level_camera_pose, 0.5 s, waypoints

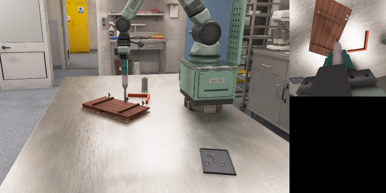R -98 248 1270, 2 100 0, 8 0 100, 32. Camera 443, 0 29 96, 100 0 0
R475562567502600500508500600032

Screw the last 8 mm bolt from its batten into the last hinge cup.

R475563567501600500509500600000
